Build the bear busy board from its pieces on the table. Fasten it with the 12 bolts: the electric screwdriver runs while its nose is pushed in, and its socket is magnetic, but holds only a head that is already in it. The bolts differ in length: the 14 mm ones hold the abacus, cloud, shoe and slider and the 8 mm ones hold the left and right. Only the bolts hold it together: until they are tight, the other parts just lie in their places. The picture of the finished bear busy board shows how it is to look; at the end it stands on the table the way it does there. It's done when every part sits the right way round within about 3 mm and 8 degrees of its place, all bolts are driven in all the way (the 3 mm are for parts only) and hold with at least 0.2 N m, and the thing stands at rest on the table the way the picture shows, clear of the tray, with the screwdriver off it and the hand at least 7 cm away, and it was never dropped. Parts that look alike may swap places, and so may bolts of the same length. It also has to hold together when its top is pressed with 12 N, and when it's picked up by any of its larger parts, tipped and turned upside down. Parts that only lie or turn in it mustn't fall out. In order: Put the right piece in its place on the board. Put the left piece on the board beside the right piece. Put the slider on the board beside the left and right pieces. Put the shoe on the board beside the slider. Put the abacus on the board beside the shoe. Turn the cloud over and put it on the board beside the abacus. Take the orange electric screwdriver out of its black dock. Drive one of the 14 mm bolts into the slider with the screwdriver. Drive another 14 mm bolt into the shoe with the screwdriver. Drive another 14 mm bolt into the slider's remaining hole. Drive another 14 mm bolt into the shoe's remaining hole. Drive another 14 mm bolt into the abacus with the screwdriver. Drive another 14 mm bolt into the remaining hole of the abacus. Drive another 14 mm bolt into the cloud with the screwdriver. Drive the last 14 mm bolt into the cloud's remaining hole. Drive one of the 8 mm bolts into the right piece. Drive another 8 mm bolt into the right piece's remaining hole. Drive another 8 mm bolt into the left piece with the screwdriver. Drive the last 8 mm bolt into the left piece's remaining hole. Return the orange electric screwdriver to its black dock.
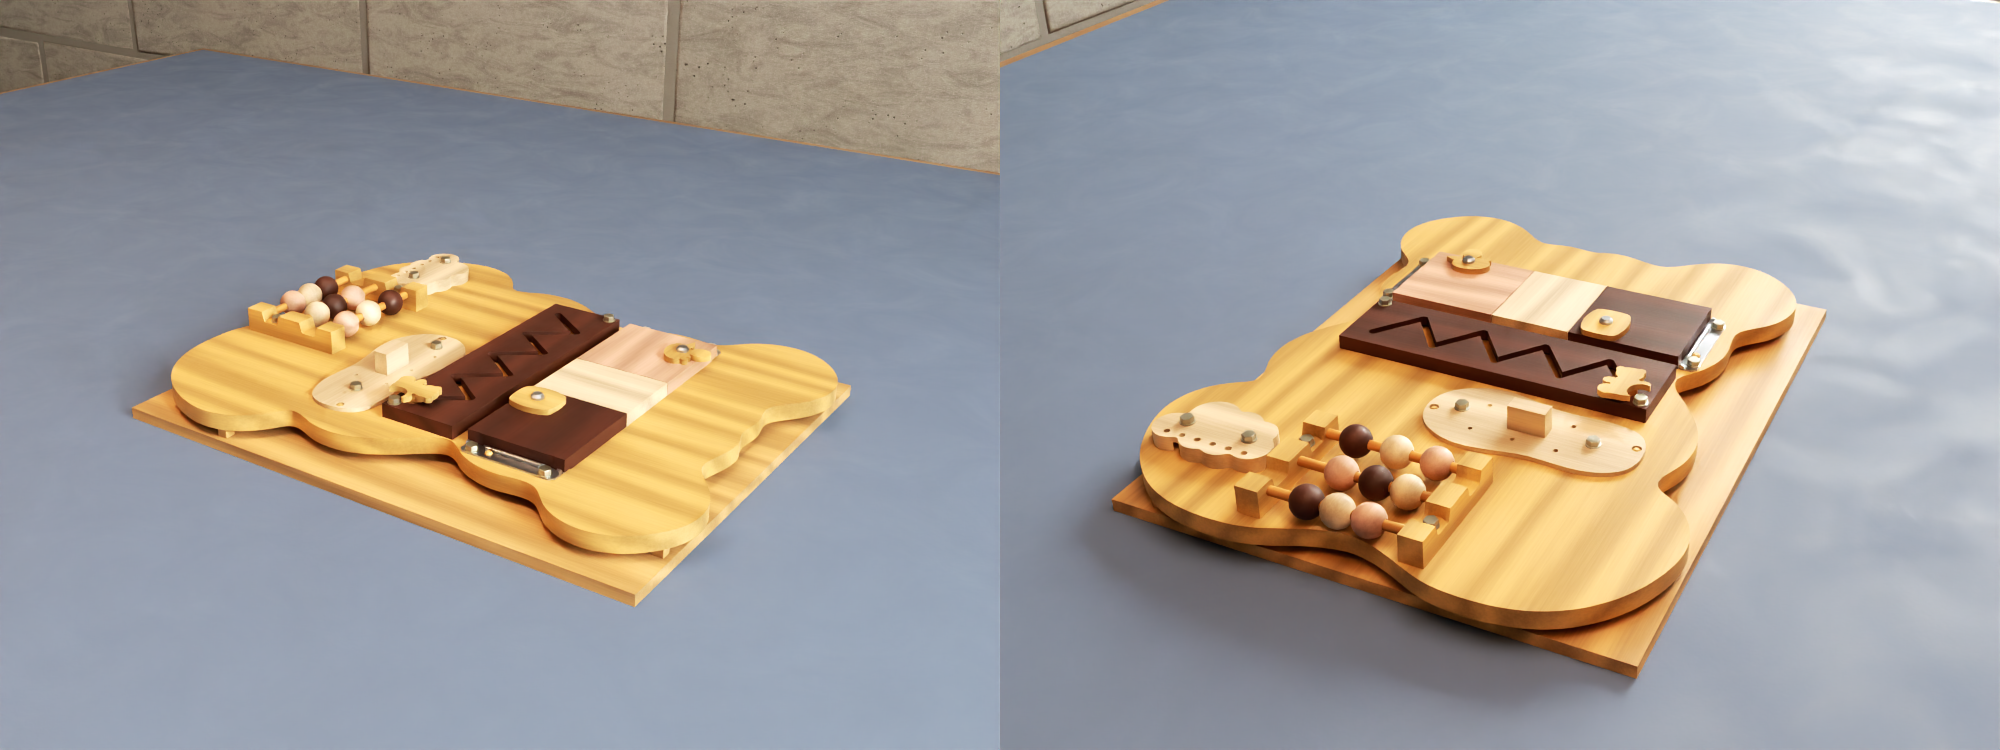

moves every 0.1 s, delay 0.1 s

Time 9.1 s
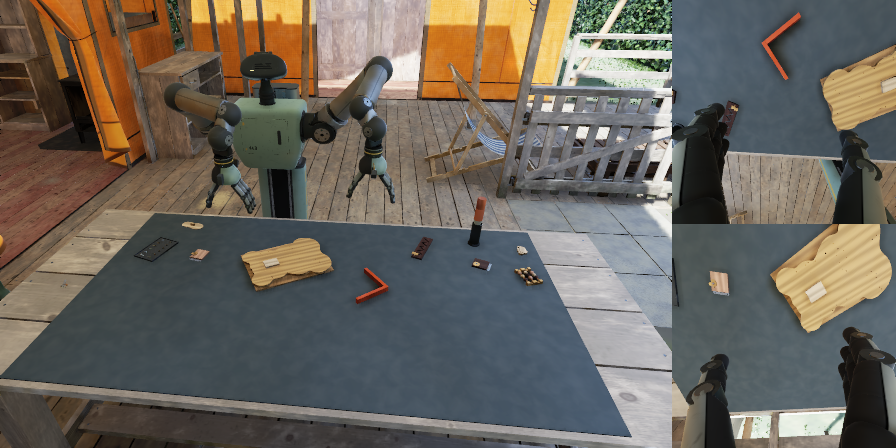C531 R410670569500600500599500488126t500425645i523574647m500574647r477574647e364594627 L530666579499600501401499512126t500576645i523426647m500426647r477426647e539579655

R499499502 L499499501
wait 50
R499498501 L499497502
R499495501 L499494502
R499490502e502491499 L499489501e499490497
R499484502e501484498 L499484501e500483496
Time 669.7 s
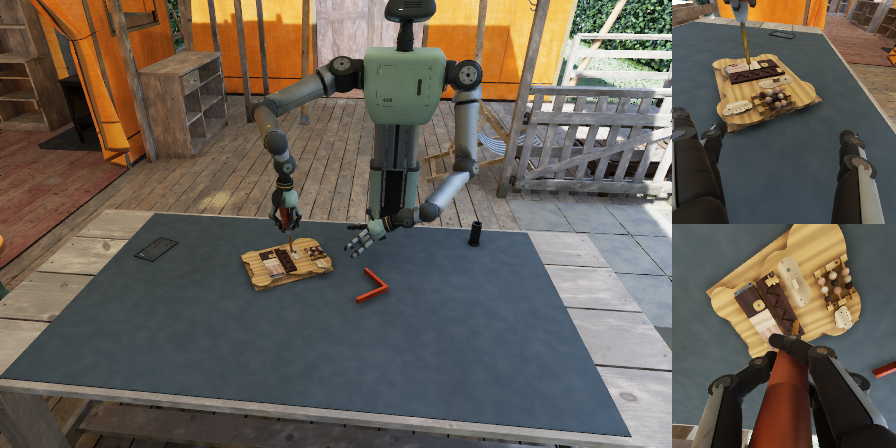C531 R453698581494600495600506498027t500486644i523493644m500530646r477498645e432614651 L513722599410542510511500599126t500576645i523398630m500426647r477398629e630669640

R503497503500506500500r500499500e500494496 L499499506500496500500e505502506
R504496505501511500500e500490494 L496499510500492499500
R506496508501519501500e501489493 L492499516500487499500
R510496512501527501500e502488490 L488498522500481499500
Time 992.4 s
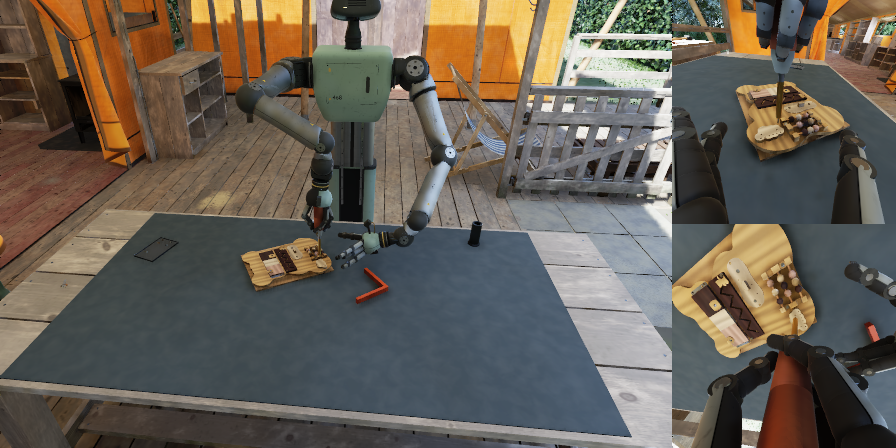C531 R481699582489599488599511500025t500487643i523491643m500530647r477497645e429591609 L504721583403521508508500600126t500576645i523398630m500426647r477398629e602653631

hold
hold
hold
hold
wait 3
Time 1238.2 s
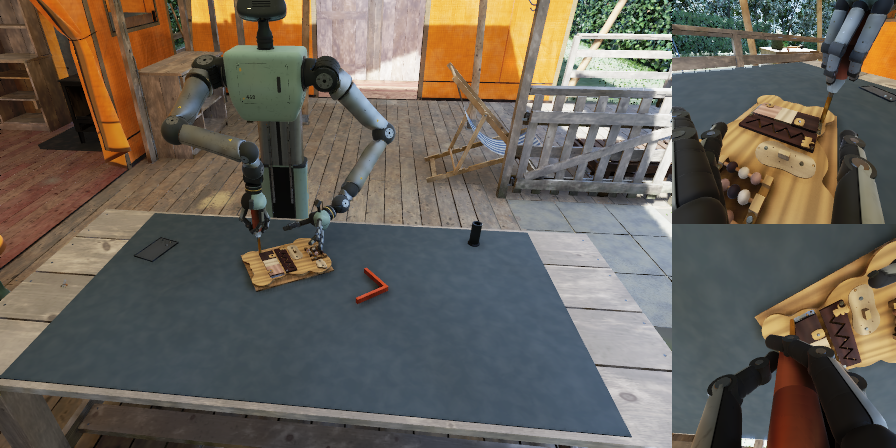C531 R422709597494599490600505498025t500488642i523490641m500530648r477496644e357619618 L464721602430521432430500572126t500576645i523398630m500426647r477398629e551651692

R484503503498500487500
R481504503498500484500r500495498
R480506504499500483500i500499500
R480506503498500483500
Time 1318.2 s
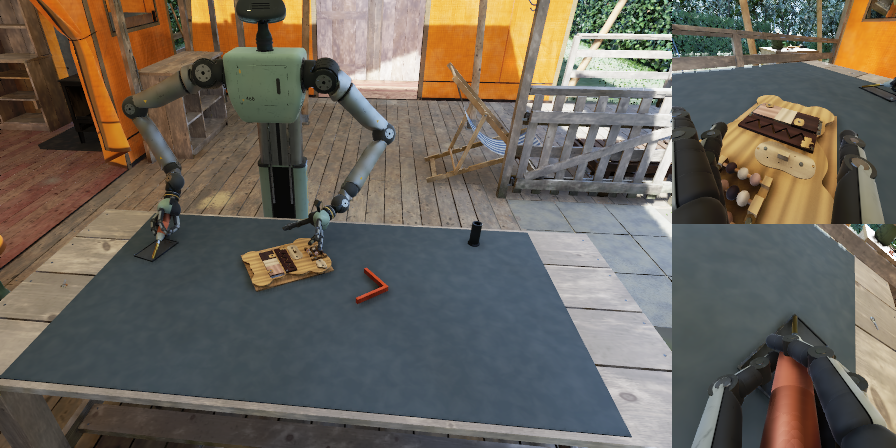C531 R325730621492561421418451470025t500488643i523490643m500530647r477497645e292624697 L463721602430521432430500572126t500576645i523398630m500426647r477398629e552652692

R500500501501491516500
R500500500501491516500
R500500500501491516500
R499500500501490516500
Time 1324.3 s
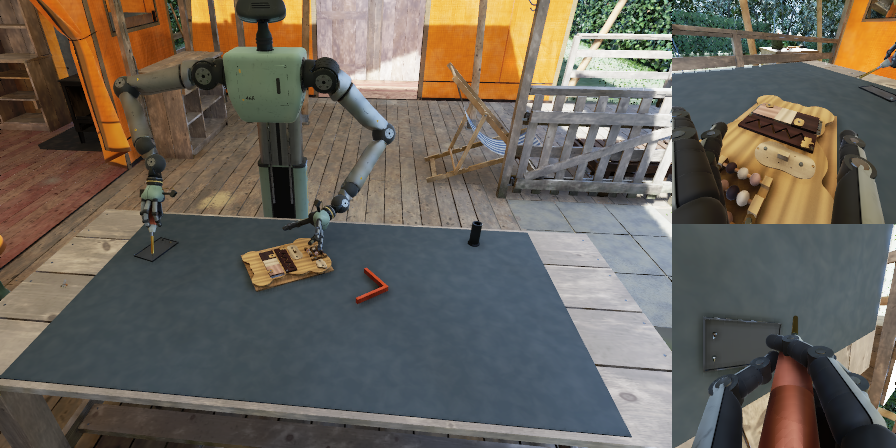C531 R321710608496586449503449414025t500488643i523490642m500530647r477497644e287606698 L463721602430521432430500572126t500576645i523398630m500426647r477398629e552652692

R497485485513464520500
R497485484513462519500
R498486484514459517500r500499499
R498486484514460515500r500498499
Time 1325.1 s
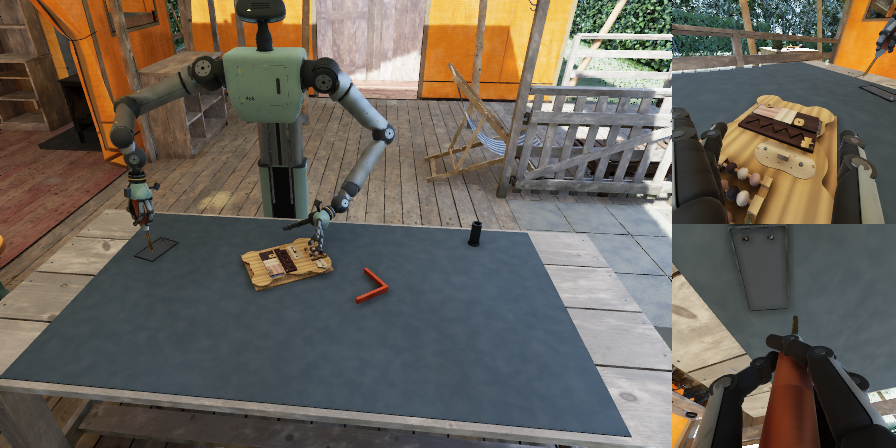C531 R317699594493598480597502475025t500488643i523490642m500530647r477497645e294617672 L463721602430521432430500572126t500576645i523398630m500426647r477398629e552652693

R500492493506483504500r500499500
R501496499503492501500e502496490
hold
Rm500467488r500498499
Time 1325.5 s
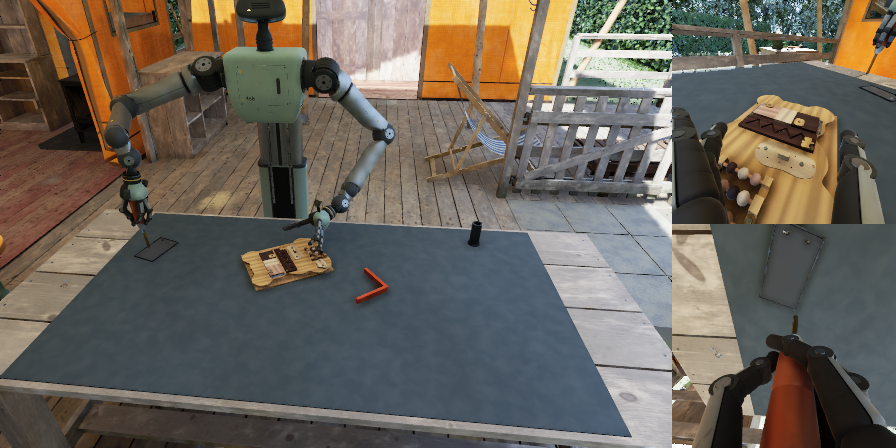C531 R317697592492599487600507499025t500488643i523490642m500530647r477498645e295614667 L463721602430521432430500572126t500576645i523398630m500426647r477398629e552652693

R501498500499501500500
hold
hold
hold
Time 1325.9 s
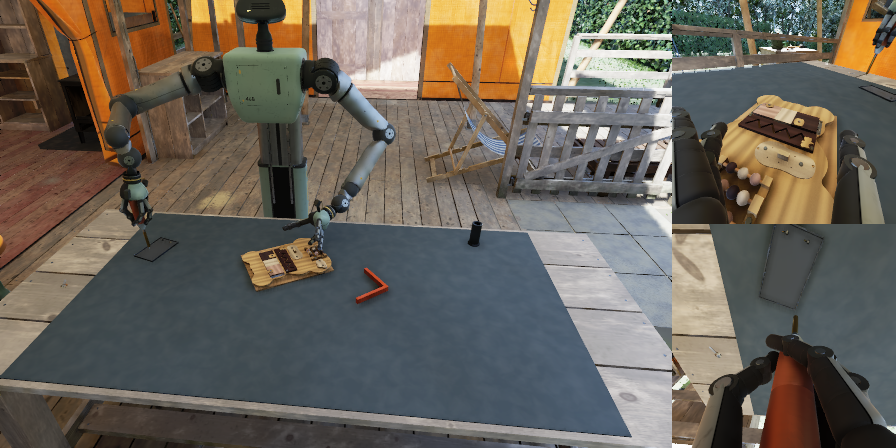C531 R317697592492599487600507498025t500488643i523490642m500530647r477497645e295614667 L463721602430521432430500572126t500576645i523398630m500426647r477398629e552652693

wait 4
Rm500467489
hold
hold
Rt500522487
hold
hold
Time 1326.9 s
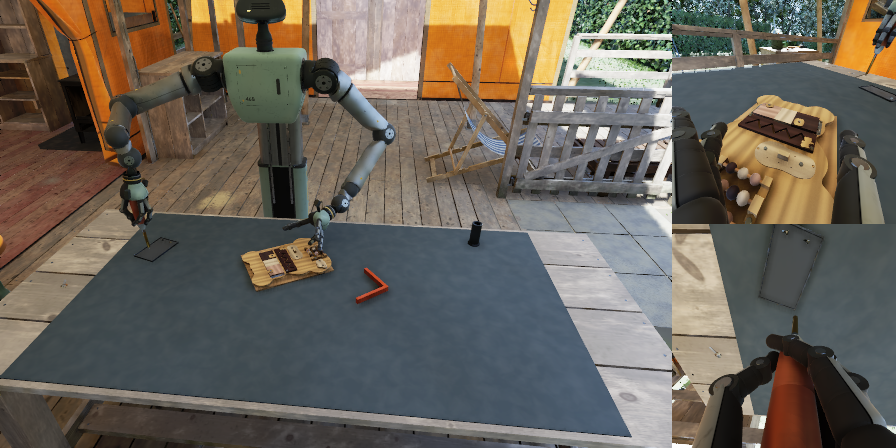C531 R317697592492599487600507498025t500489642i523490643m500531647r477497645e295614667 L463721602430521432430500572126t500576645i523398630m500426647r477398629e552652693

hold
hold
hold
hold
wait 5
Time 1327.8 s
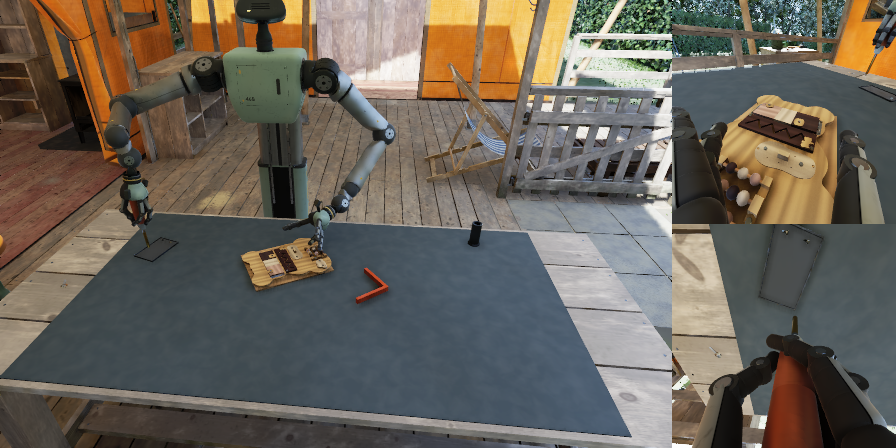C531 R317697592492599487600507498025t500489642i523491643m500531647r477498645e295614667 L463721602430521432430500572126t500576645i523398630m500426647r477398629e552652693

hold
hold
hold
hold
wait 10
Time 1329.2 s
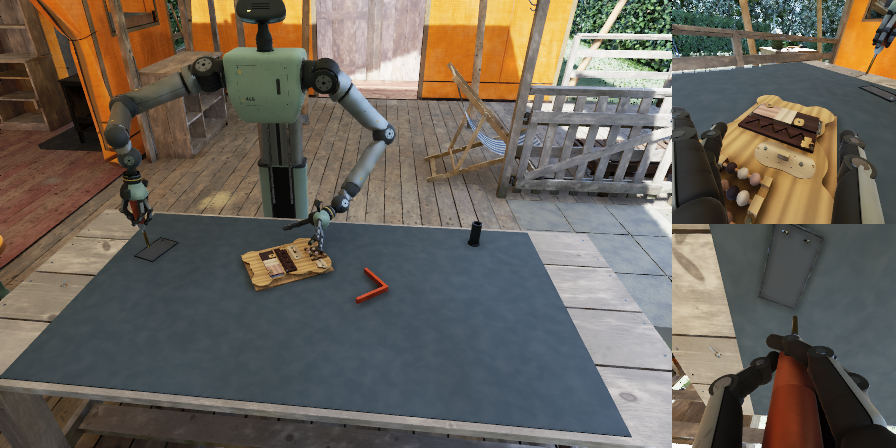C531 R317697592492599487600507498025t500489642i523491643m500531647r477498645e295614667 L463721602430521432430500572126t500576645i523398630m500426647r477398629e552652693

hold
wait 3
B500503500
B500510500
B500520500
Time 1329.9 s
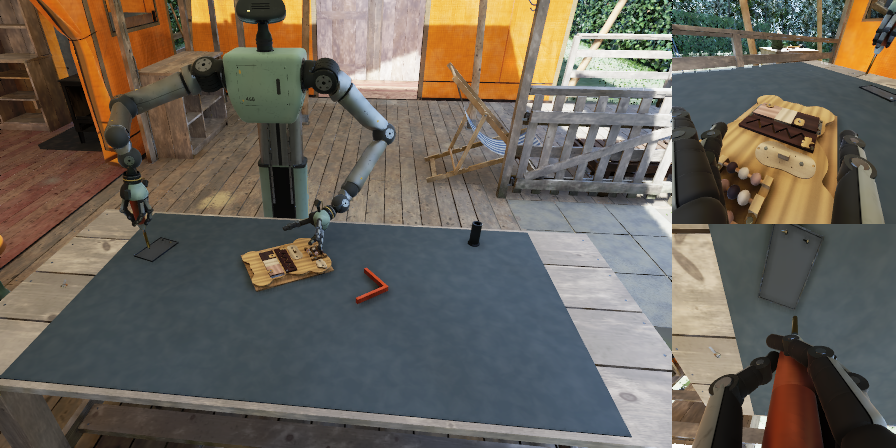C531 R318697591493599486600507498025t500489642i523491643m500531647r477498645e297614667 L464721602430521432430500572126t500576645i523398630m500426647r477398629e554652692

B500529500
R505496501 B500538499
B500546499
B501552500
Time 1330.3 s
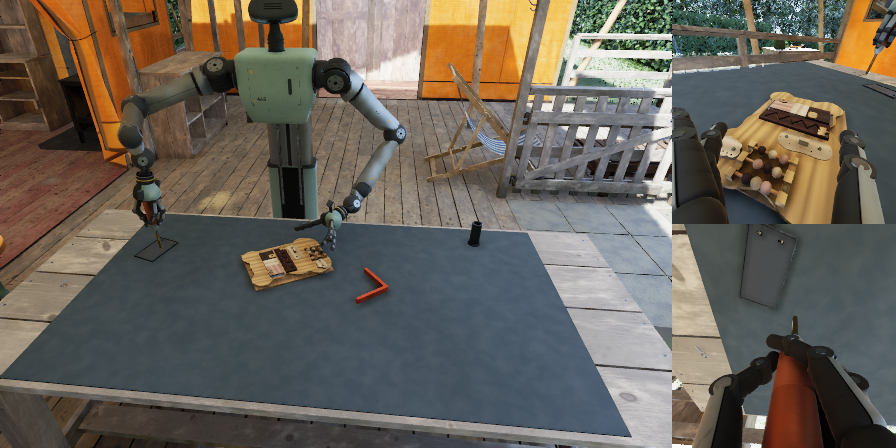C531 R334697590492599486600507498025t500489642i523491643m500531647r477498645e313614666 L481721600430521432431500572126t500576645i523398630m500426647r477398629e570652691

B501556500
B500561499
B500565499
B500566499
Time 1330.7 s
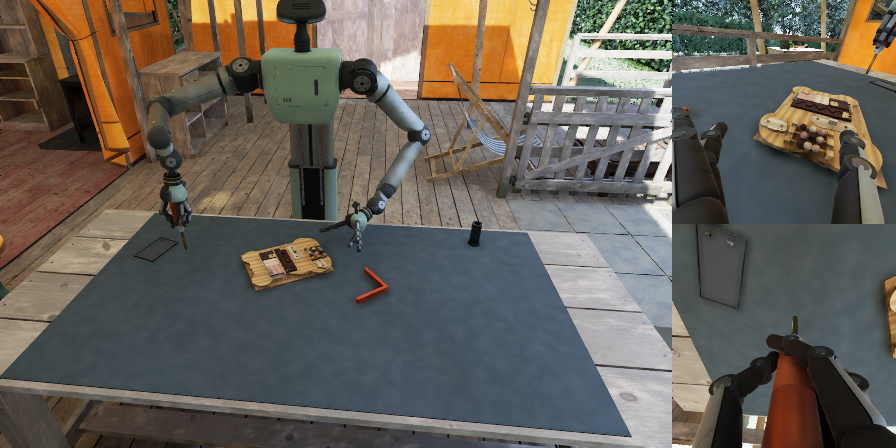C531 R360697588492599487600507497025t500489642i523491643m500531647r477498645e339614663 L507721597430521432431500572126t500576645i523398630m500426647r477398629e596652688

B500568500
B501568500
B501566499
B500562499
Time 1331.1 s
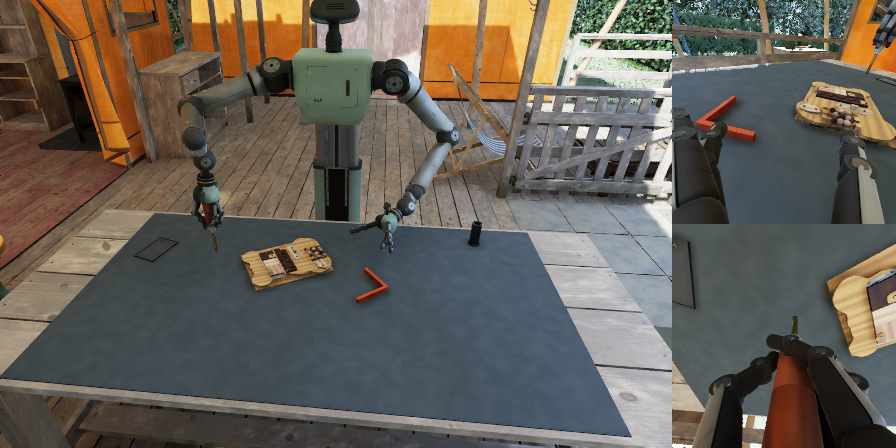C531 R390697585492599487600508497025t500489642i523491643m500531647r477498645e369614661 L537721594429521432431500572126t500576645i523398630m500426647r477398629e626652684

B500558500
B500551500
B500545499
B500538499
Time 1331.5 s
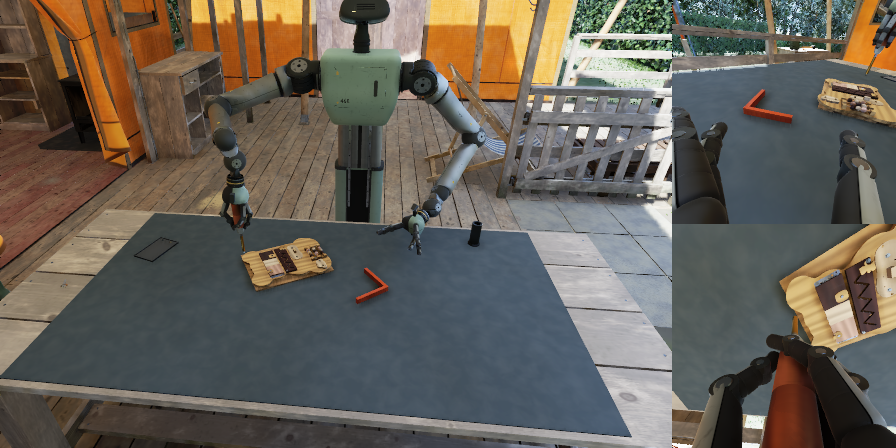C531 R414697583492599487600508497025t500489642i523491643m500531647r477498645e392614658 L560721592429521432431500572126t500576645i523398630m500426647r477398629e649652682

B501530500
B501520500
Rt500521488 B500511500
hold
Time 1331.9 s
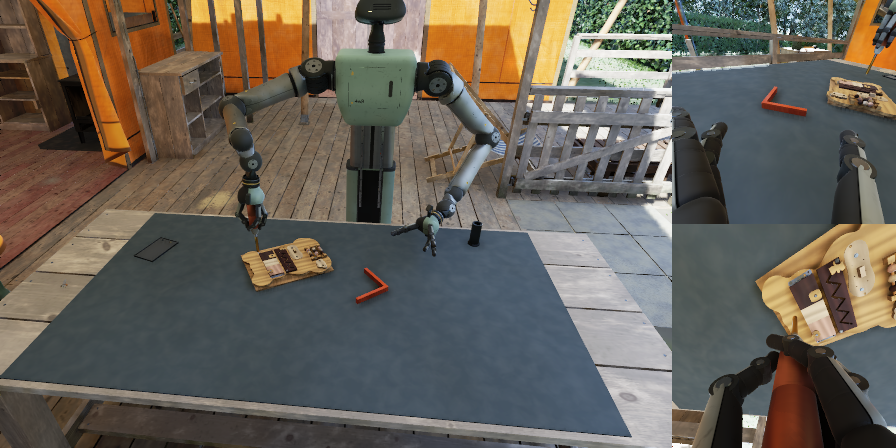C531 R424697581492599487600508497025t500489642i523491643m500531647r477498645e402614657 L570721590429521433431500572126t500576645i523398630m500426647r477398629e659652681

hold
hold
hold
hold
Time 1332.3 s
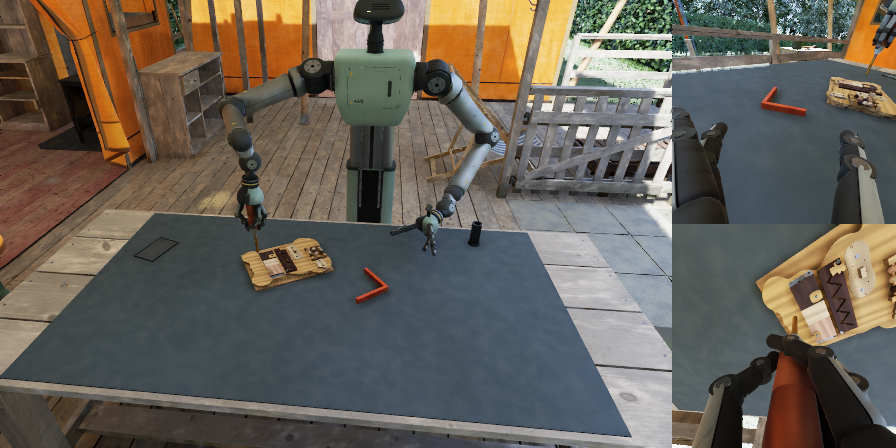C531 R422697582492599487600507497025t500489642i523491643m500531647r477498645e401614657 L569721591429521432431500572126t500576645i523398630m500426647r477398629e659652681

hold
hold
hold
hold
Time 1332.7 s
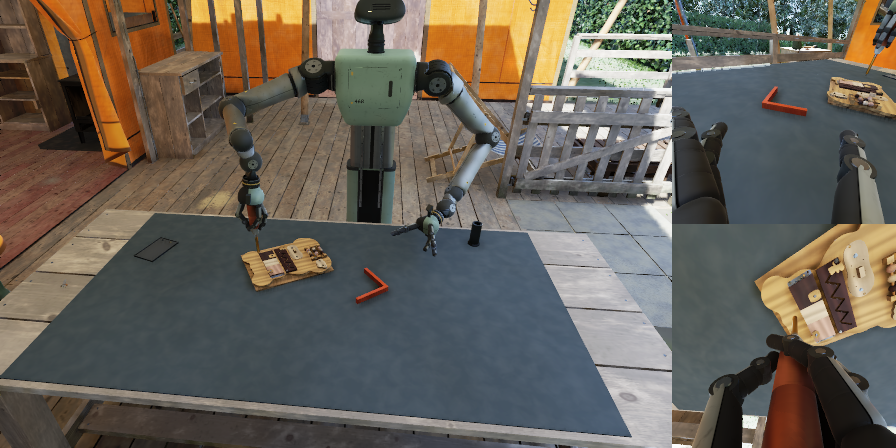C531 R423697582492599487600507497025t500489642i523491643m500531647r477498645e402614657 L570721591429521432431500572126t500576645i523398630m500426647r477398629e659652681

hold
hold
hold
hold
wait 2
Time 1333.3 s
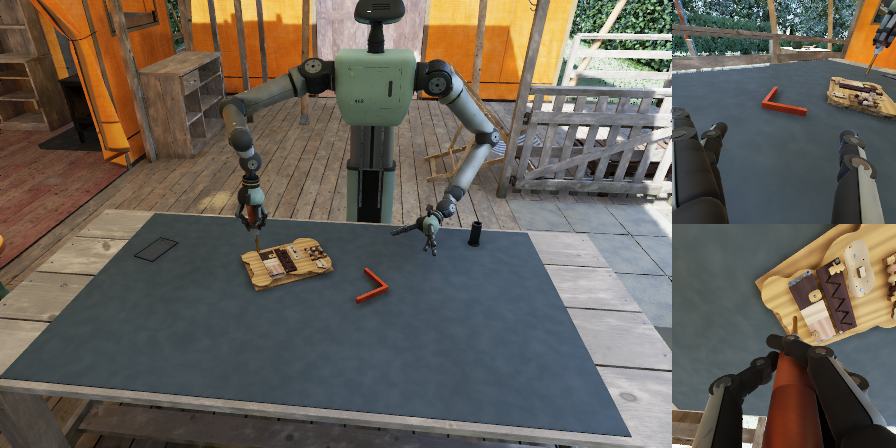C531 R423697582492599487600507497025t500489642i523491643m500531647r477498645e402614657 L570721591429521432431500572126t500576645i523398630m500426647r477398629e659652681

hold
hold
hold
hold
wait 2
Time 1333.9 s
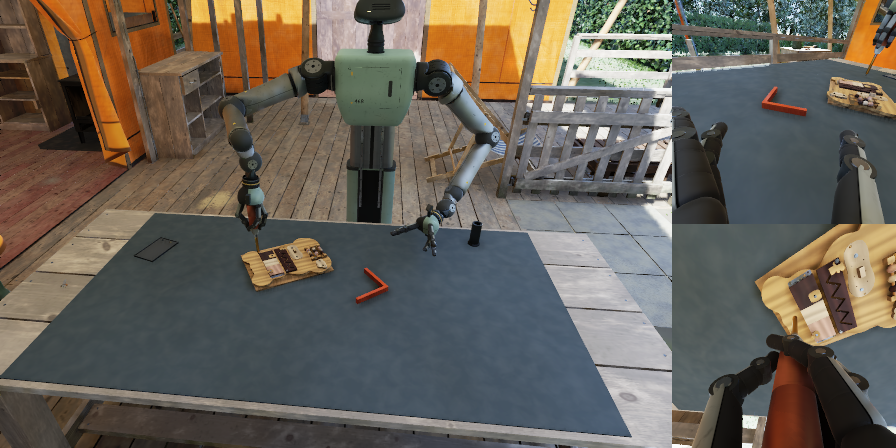C531 R423697582492599487600507497025t500489642i523491643m500531647r477498645e402614657 L570721591429521432431500572126t500576645i523398630m500426647r477398629e659652681

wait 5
Rr500497499
hold
hold
hold
hold
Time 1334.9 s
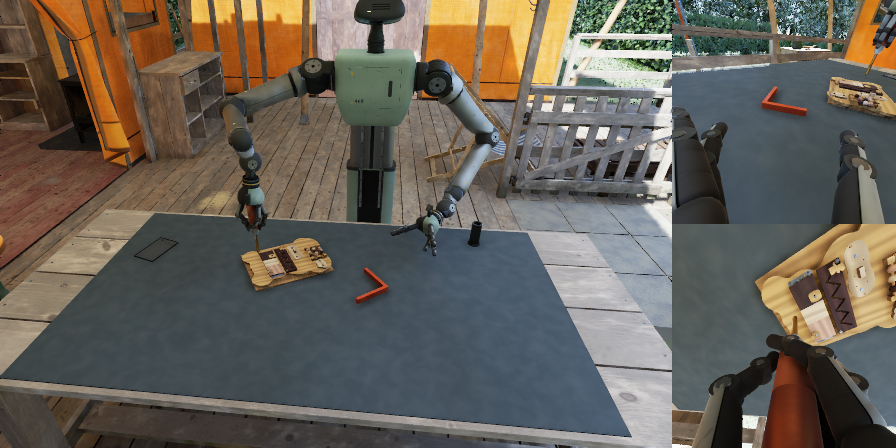C531 R423697582492599487600507497025t500489642i523491643m500531647r477497645e402614657 L570721591429521432431500572126t500576645i523398630m500426647r477398629e659652681

hold
hold
hold
hold
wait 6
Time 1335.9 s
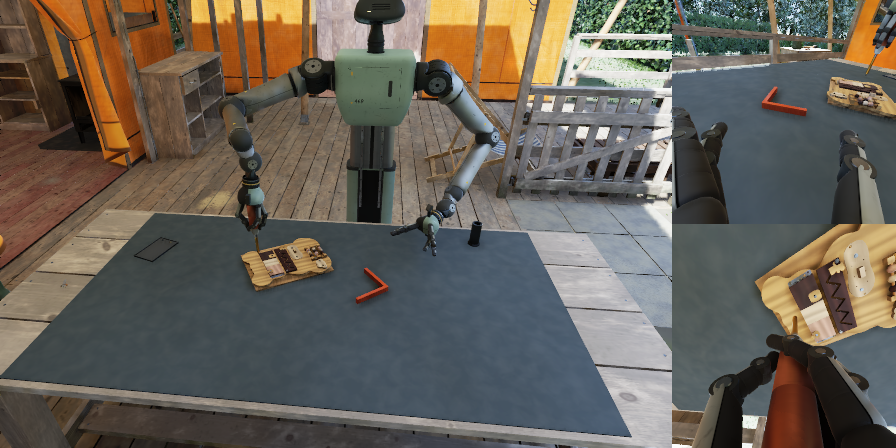C531 R423697582492599487600507497025t500489642i523491643m500531647r477497645e402614657 L570721591429521432431500572126t500576645i523398630m500426647r477398629e659652681

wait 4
R501498502r500497498 L500499501
R503498504 L496499502500501500500
R505498508e498496502 L490500503
R509497515500500501500r500498499e496491505 L482500504501502499500
R513496521499499502500i500500499e495489507 L475499505501503498500
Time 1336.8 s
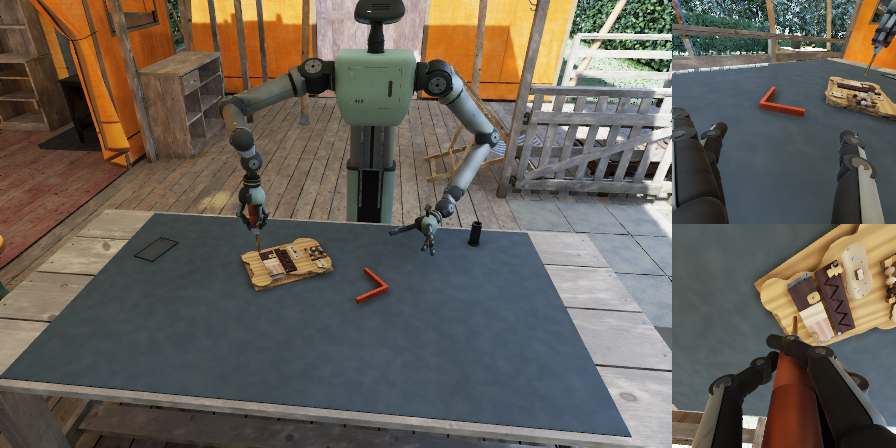C531 R424697584492599487600508497025t500489642i523491643m500531647r477497644e400612659 L566721591428521433432500573126t500576645i523398630m500426647r477398629e657653680

R515498524e494488508 L466499508501505497500
R515500526500499501500i500500501e495489507 L457500511502506497500
R514502525500499501500i500501501 L454499509502506497500
R512505521500500501500 L453500509502506497500
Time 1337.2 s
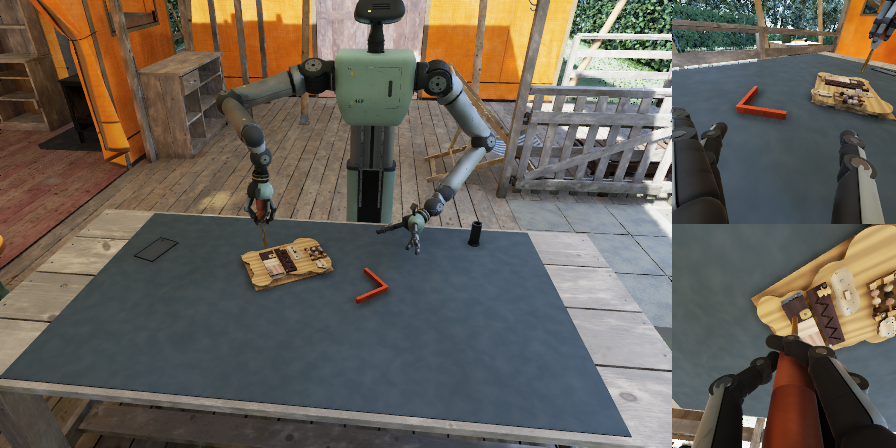C531 R431697594489598485599510498025t500489642i523491642m500531647r477497644e398608663 L550721595425526440438501578126t500576645i523398630m500426647r477398629e651658677

R508508515500500501500 L452501509502507497500
R505509509 L451501509502507497500
R503507505 L454502508502506497500e477516486
R502504503 L455503508502506497500
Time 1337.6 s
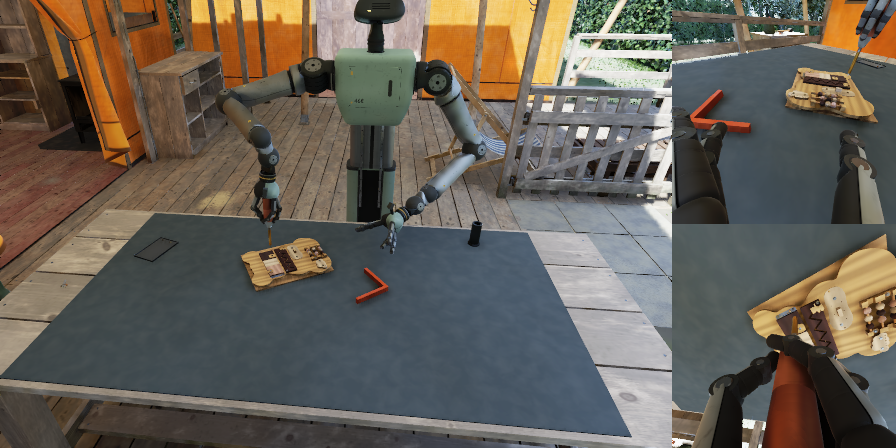C531 R433701600488598485599512498025t500489642i523491643m500531648r477497644e398610664 L528722599420531448446501584126t500576645i523398630m500426647r477398629e641665673

R502501501 L455503508502507497500
L452502508502507497500
R501498501 L453500506502507497500
L455498506502507497500
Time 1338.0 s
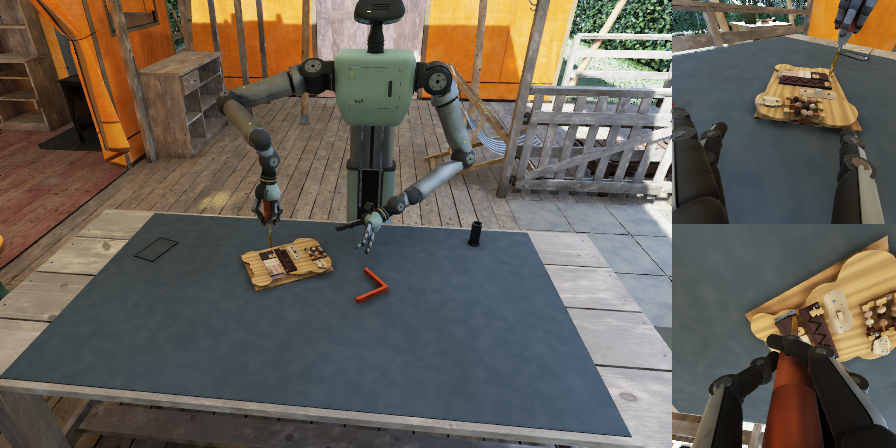C531 R434703600488598485599511499025t500489642i523491643m500531648r477497644e398610664 L506724602417536457454501589126t500576645i523398630m500426647r477398629e627672667

Ri500499500r500499500 L456498507502506497500e469508482
L457498507502506497500
L463498507502506498500
Rr500498499 L471499507501504499500
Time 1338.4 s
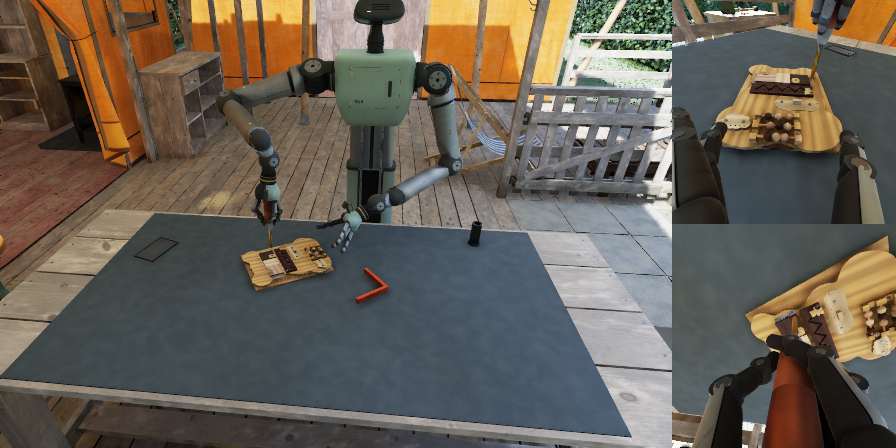C531 R434703600488598485599511499025t500489642i523491643m500531648r477498645e398610664 L487723605415540466463500593126t500576645i523398630m500426647r477398629e614675661

Rr500497499 L481500505501503499500
L488499503
L495499501
hold
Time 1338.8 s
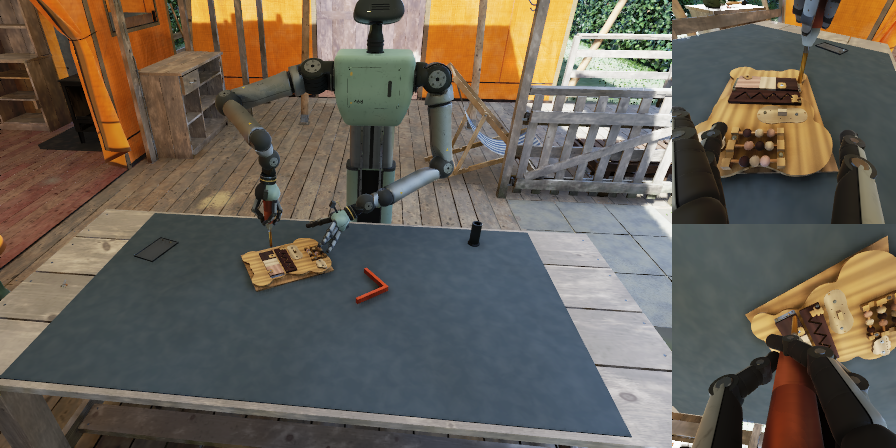C531 R434703600488598485599511499025t500489642i523490643m500531648r477497645e398610664 L478723607414542470467500594126t500576645i523398630m500426647r477398629e608675659

L501499501
hold
hold
hold
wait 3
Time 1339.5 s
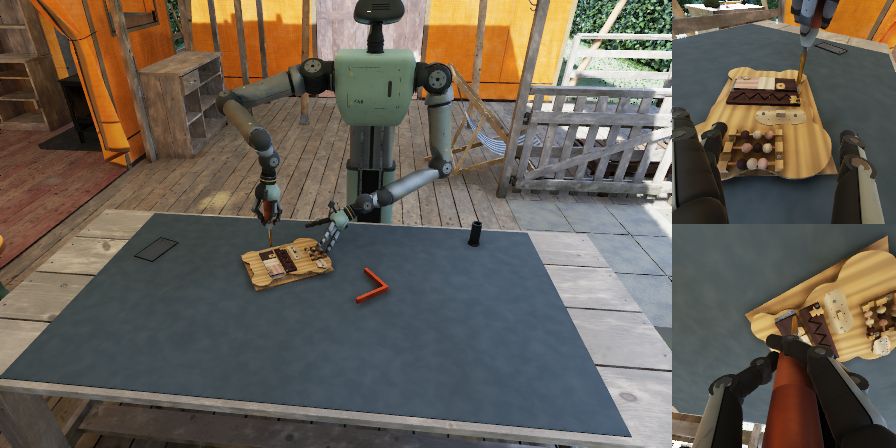C531 R434703600488598485599511499025t500489642i523490643m500531648r477497645e398610664 L478723607414542470467500594126t500576645i523398630m500426647r477398629e608675659

hold
hold
hold
hold
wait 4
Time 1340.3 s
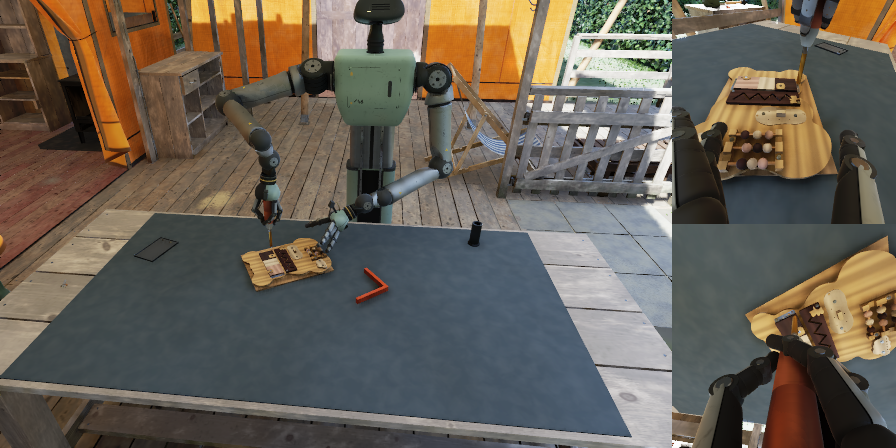C531 R434703600488598485599511499025t500489642i523490643m500531648r477497645e398610664 L478723607414542470467500594126t500576645i523398630m500426647r477398629e608675659

hold
hold
hold
hold
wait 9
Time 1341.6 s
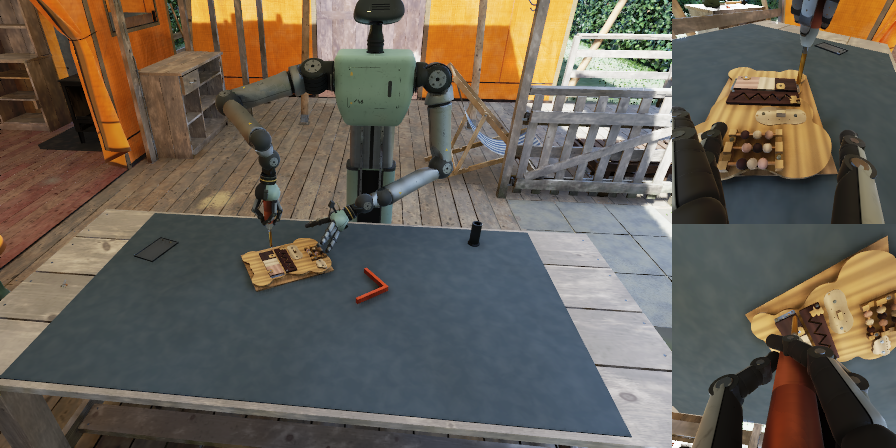C531 R434703600488598485599511499025t500489642i523490643m500531648r477497645e398610664 L478723607414542470467500594126t500576645i523398630m500426647r477398629e608675659

hold
Rr500497498
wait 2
Rr500498499
hold
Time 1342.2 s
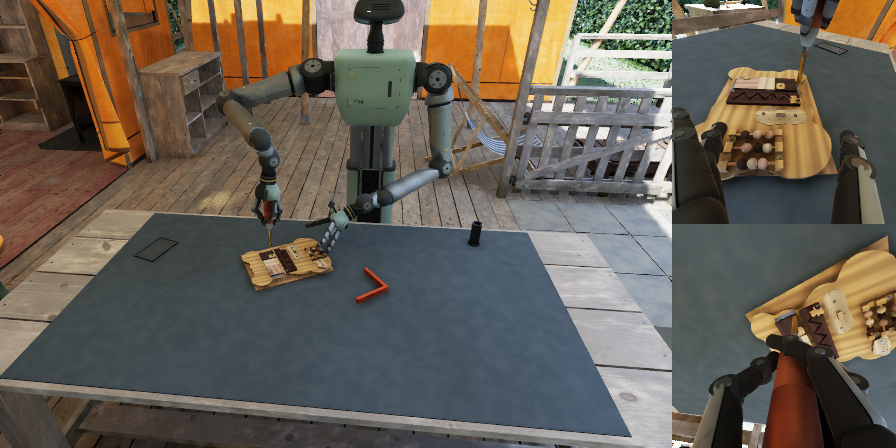C531 R434703600488598485599511499025t500489642i523490643m500531647r477497644e398610664 L478723607414542470467500594126t500576645i523398630m500426647r477398629e608675659

hold
hold
hold
hold
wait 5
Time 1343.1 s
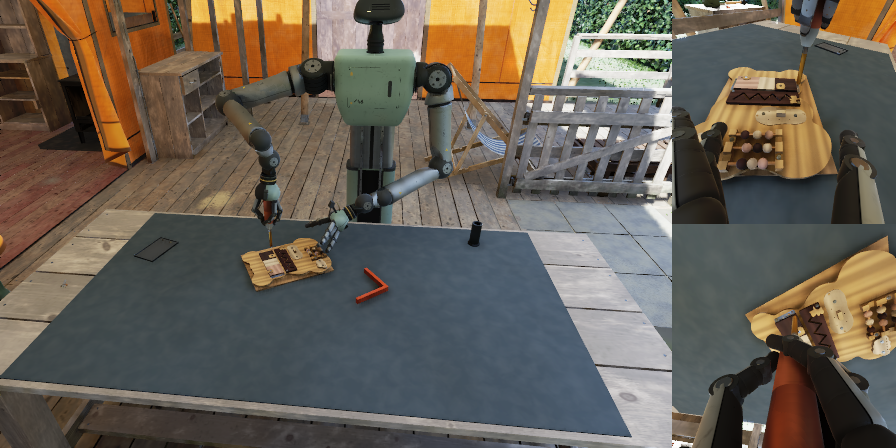C531 R434703600488598485599511499025t500489642i523490643m500531647r477497644e398610664 L478723607414542470467500594126t500576645i523398630m500426647r477398629e608675659

hold
R501499502500500501500
R501502503500500504500
R502505504501500506500r500499500e505504488
R507506503501500508500
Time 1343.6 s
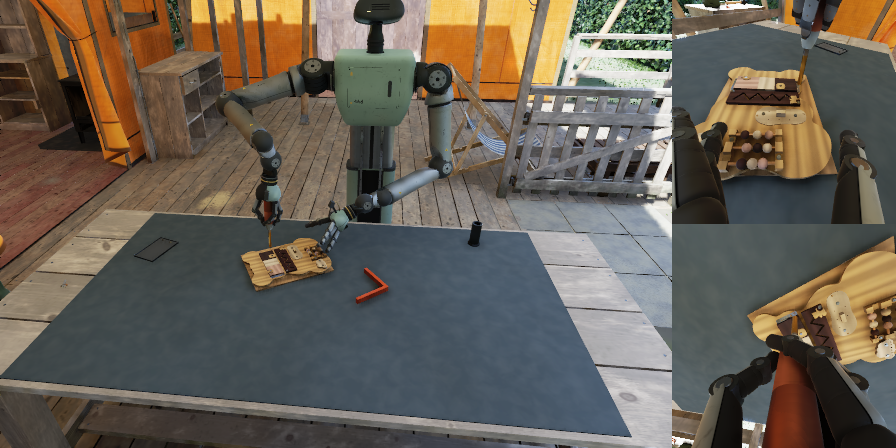C531 R433704601484598486599516499024t500489642i523490643m500531647r477497645e399611662 L478723607414542470467500594126t500576645i523398630m500426647r477398629e608675659

R510504501500500508500e510507479 L501499500
R508503501r500497499
R503501501e502498493
R501501503500500501500
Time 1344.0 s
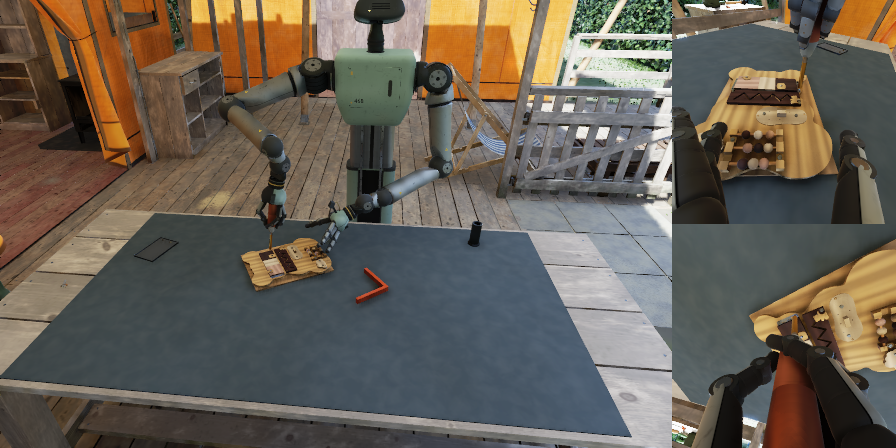C531 R436707601477596486597524499024t500489642i523490643m500531648r477497645e402613656 L478724606414542470467500594126t500576645i523398630m500426647r477398629e608675659

R501499501e501496496
R503499500
R504498500e501496496
hold
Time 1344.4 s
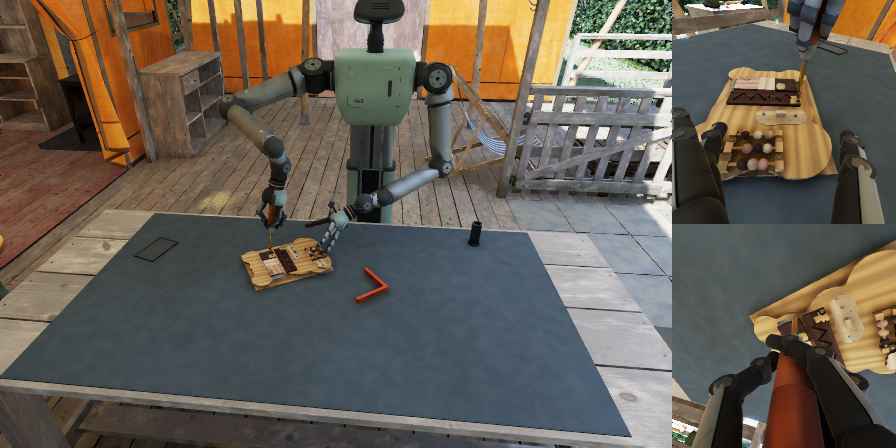C531 R436707601476596486597524499024t500489642i523490643m500531648r477497645e402611654 L478724607414542470467500594126t500576645i523398630m500426647r477398629e608675659

Re500495497
R501497501
R500497501500500499500
R497498501500500496500
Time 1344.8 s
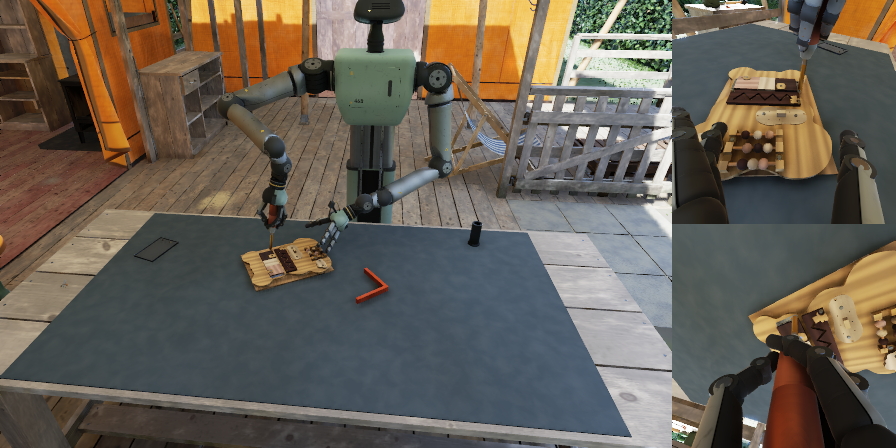C531 R436707601476596486597524499024t500489642i523490643m500531648r477497645e402610654 L478723606414542470467500594126t500576645i523398630m500426647r477398629e608675659

R493499501500500493500
R489499501500500491500
R489500501500500491500
R493500501500500494500
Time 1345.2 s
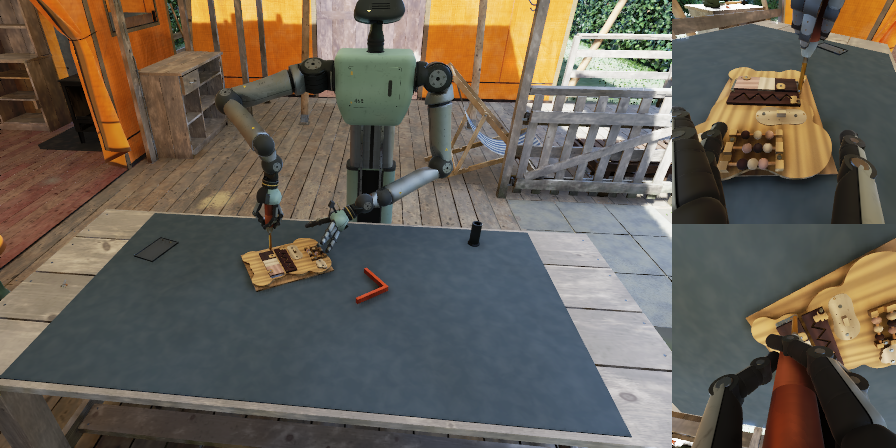C531 R432707601488598486599512499024t500489642i523490643m500531647r477497645e398607662 L478723607414542470467500594126t500576645i523398630m500426647r477398629e608675659

hold
hold
hold
hold
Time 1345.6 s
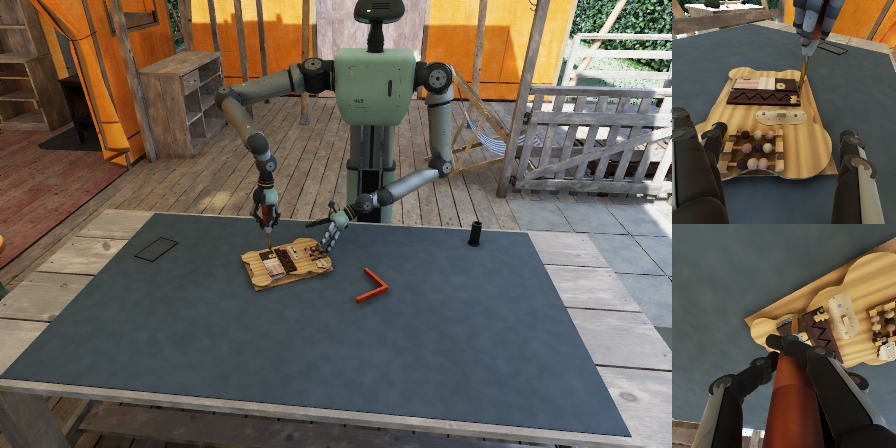C531 R432707601490599486600510499024t500489642i523490643m500531647r477497645e398606664 L478723606414542470467500594126t500576645i523398630m500426647r477398629e608675659

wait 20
R501499501
R501497501
R501495501
R501494501
R501494501
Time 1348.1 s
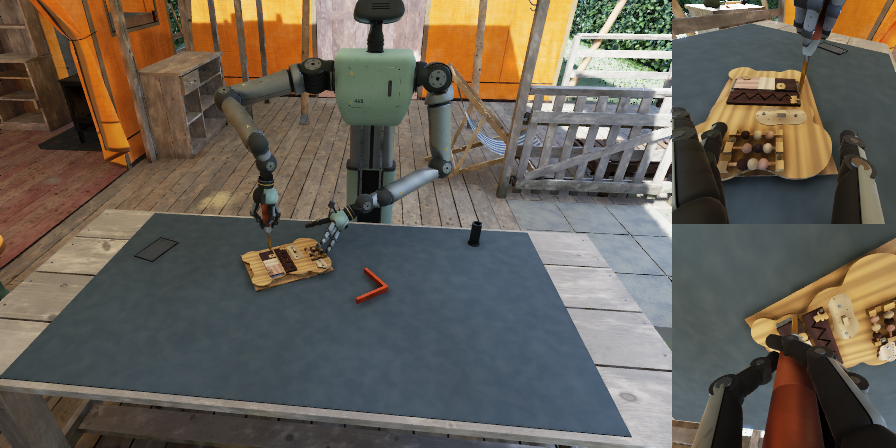C531 R432706601490599486600510499024t500489642i523490643m500531648r477497645e397606664 L478723606414542470467500594126t500576645i523398630m500426647r477398629e608675659

hold
hold
hold
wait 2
Rr500497498
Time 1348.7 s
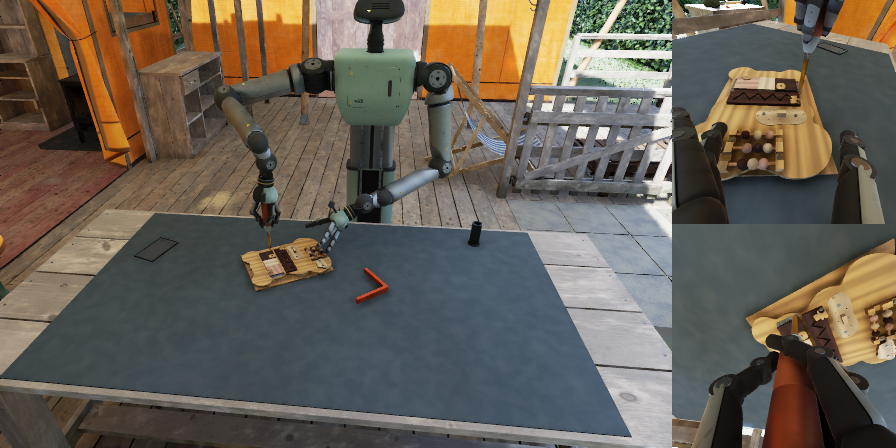C531 R432706601490599486599510499024t500489642i523490643m500531648r477497644e397606664 L478723607414542470467500594126t500576645i523398630m500426647r477398629e608675659

hold
hold
Rr500498499
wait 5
Rr500499500
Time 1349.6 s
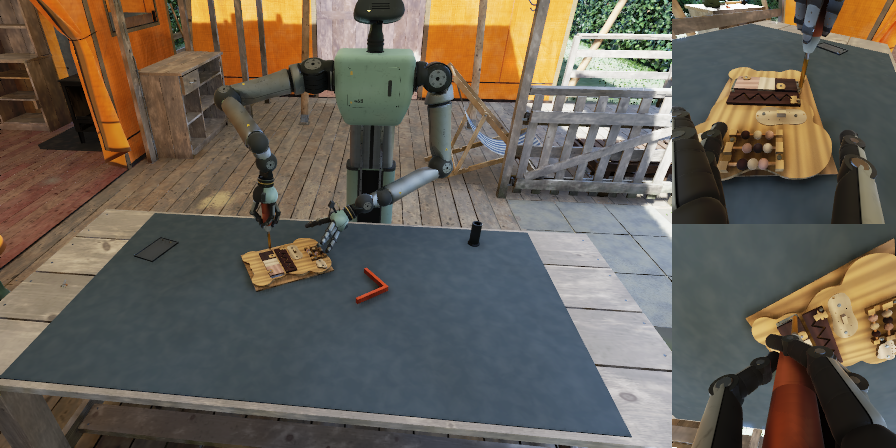C531 R432706601490599486599510499024t500489642i523490643m500531648r477497644e397606664 L478723607414542470467500594126t500576645i523398630m500426647r477398629e608675659

hold
hold
Rr500498499
Rr500497499
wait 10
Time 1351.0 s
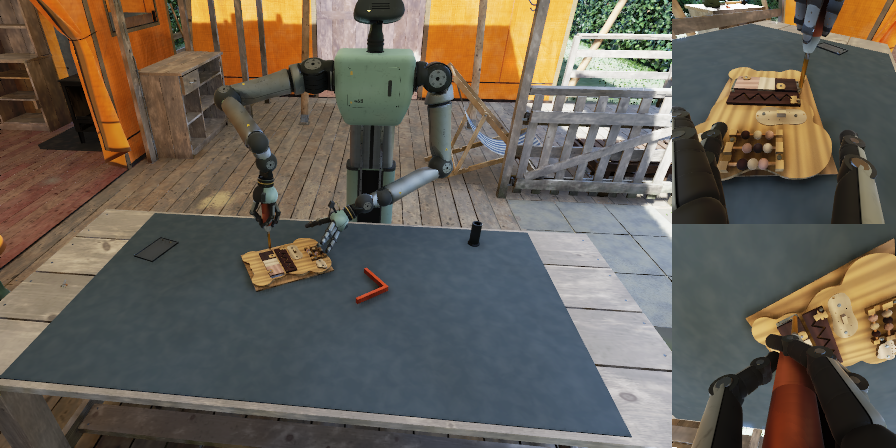C531 R432706601490599486599510499024t500489642i523490643m500531648r477497645e397606664 L478723607414542470467500594126t500576645i523398630m500426647r477398629e608675659

hold
hold
R503498501499500502500
R507499501499500506500
R510499501500500508500
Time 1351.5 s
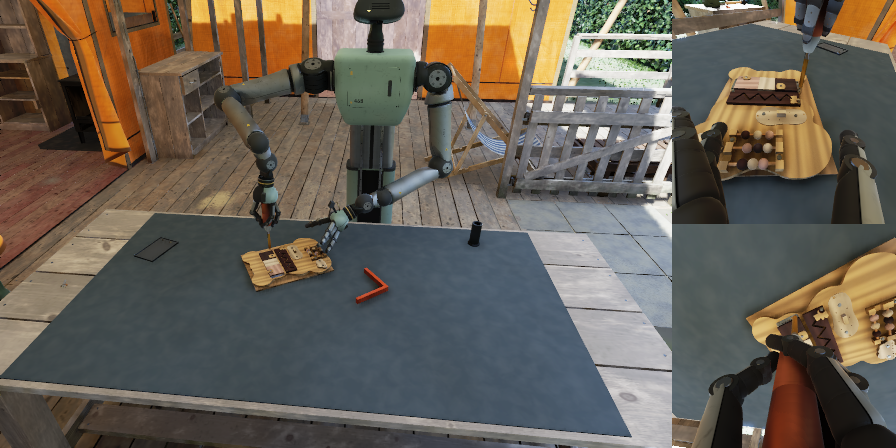C531 R432706601487598486599512498024t500489642i523490643m500531648r477497645e398607662 L478723607414542470467500594126t500576645i523398630m500426647r477398629e608675659

R513498500501500509500e511506474
R511498500500500508500
R506500500e505500486
R501501502
